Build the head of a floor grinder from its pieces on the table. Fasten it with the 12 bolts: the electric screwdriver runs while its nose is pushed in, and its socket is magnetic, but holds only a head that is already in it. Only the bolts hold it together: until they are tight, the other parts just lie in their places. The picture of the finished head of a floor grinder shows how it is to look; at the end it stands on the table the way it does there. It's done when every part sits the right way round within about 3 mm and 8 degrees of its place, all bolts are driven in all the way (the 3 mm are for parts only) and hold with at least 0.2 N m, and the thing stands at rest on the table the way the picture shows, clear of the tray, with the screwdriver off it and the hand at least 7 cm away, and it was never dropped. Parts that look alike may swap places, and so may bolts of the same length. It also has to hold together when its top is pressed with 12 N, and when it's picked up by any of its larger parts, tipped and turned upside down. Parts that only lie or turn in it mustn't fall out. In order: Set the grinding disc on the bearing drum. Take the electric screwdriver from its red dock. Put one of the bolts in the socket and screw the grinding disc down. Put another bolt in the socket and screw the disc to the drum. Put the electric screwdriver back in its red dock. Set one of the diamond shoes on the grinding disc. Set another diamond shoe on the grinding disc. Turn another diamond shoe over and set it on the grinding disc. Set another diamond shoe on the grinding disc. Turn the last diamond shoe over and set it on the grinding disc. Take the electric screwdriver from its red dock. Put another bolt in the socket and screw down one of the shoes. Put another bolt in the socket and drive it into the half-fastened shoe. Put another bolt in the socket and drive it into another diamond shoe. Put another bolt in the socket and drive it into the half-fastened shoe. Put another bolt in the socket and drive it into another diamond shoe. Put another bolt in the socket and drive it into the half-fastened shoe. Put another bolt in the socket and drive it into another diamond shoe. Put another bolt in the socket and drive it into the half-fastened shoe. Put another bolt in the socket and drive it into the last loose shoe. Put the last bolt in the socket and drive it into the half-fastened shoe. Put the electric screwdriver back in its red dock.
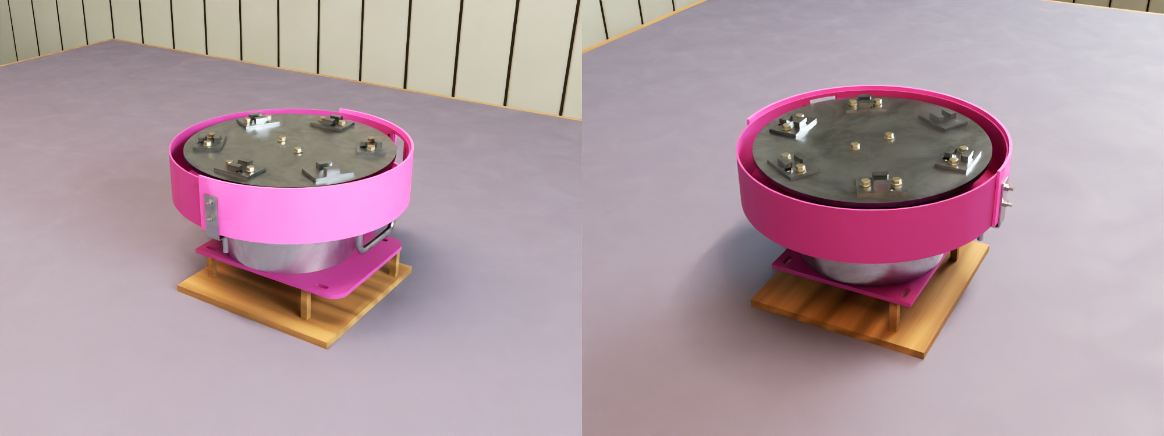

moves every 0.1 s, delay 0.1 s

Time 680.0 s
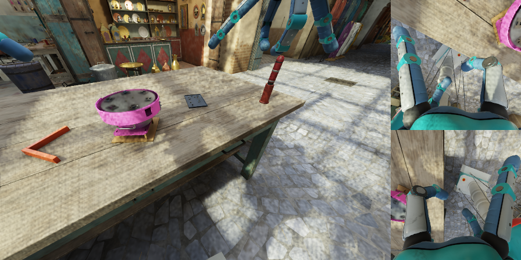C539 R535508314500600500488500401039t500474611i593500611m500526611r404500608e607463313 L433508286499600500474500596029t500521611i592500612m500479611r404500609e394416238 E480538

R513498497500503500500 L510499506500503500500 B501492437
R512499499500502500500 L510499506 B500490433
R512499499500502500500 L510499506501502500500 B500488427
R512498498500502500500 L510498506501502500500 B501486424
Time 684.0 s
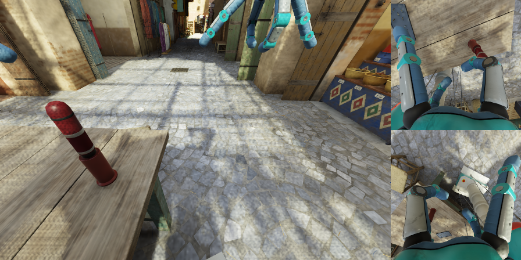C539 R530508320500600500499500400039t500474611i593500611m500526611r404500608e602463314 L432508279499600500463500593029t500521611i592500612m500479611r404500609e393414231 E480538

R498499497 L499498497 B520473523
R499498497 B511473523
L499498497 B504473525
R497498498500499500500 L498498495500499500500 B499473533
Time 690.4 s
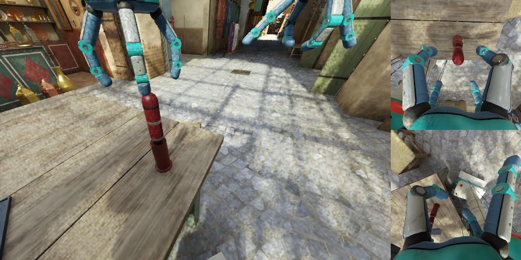C539 R550508324500600501495501400039t500474611i593500611m500526611r404500608e620460304 L481515306499600500466500594093t500554624i551500624m500448625r449500624e432426265 E480538

Lt500495500i495500499m500505499r505500499
Lt500495499i494500499m500505499r505500499
Lt500494499i494500499m500506499r506500499
Lt500494499i494500499m500506499r506500499
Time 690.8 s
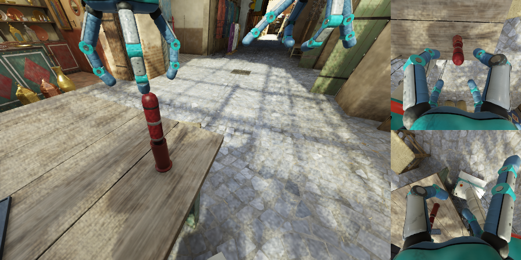C539 R550508324500600501495501400039t500474611i593500611m500526611r404500608e620460304 L481515306499600500466500594081t500548623i545500623m500454624r455500623e432426265 E480538

Lt500494500i493500499m500507499r507500499
Lt500493500i493500499m500508499r508500499
Lt500498500i501500500m500499500r499500500
Li503500501
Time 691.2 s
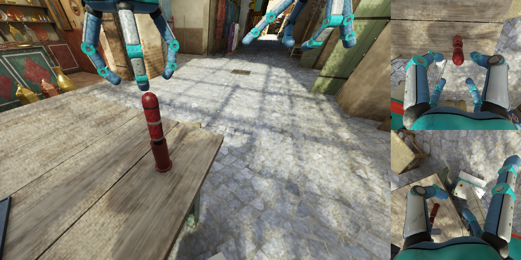C539 R550508324500600501495501400039t500474611i593500611m500526611r404500608e620460304 L481515306499600500466500594065t500541623i537500622m500462623r463500622e432426265 E480538

Lm500496501
L500500500
L501507502i501500500
L501518503
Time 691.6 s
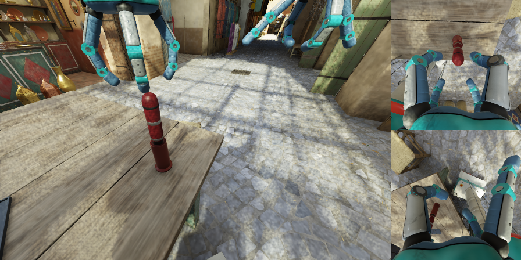C539 R550508324500600501495501400039t500474611i593500611m500526611r404500608e620460304 L481516306499600500466500594070t500542623i541500623m500458623r459500623e432426265 E480538

L500530503
L499539503
L500541503501500501500
L500537501
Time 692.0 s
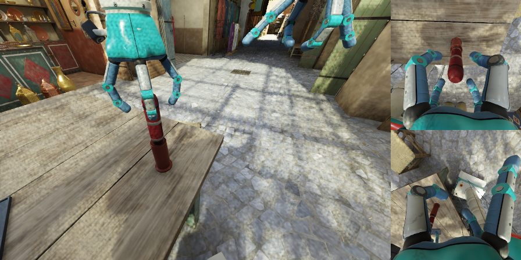C539 R550508324500600501495501400039t500474611i593500611m500526611r404500608e620460304 L481530308499600500466500594070t500542623i541500623m500458623r459500623e434434269 E480538

L501526500
L500514500
L500505499
L500500499
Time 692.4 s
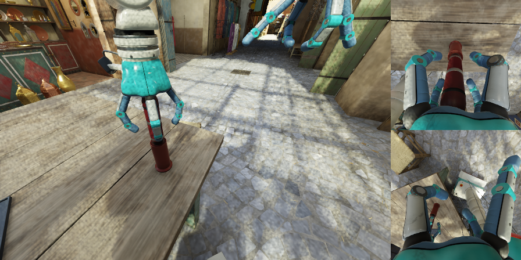C539 R550508324500600501495501400039t500474611i593500611m500526611r404500608e620460304 L481541308499600501466499594070t500542623i541500623m500458623r459500623e437441272 E480538

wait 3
L500499499
L500500499
L500502498
L500503499
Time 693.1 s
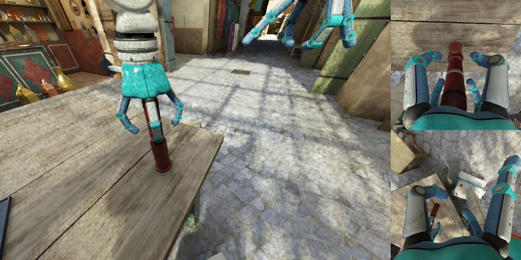C539 R550508324500600501495501400039t500474611i593500611m500526611r404500608e620460304 L481542308499600501466499594070t500542623i541500623m500458623r459500623e437442273 E480538

L500503499
L500498499
hold
hold
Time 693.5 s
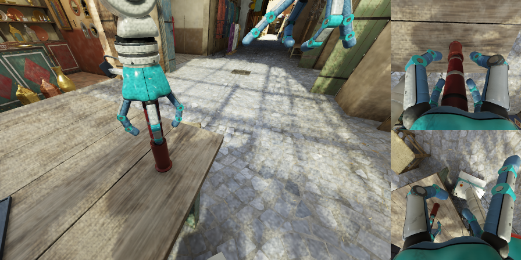C539 R550508324500600501495501400039t500474611i593500611m500526611r404500608e620460304 L480542308499600501466499594070t500542623i541500623m500458623r459500623e437442273 E480538

hold
hold
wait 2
Lt500495501i495500500m500505500r505500501
L501499499
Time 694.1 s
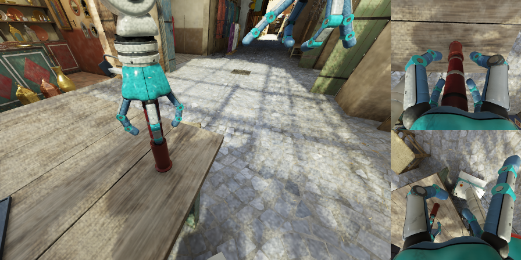C539 R550508324500600501495501400039t500474611i593500611m500526611r404500608e620460304 L480542308499600501466499594070t500541623i541500623m500458623r459500623e437442273 E480538

Lt500495500i495500500m500505499
Lt500494500i495500500m500506500r505500500
Lt500494500i495500500m500505500r506500500
Lt500495500i495500500m500505500r506500500
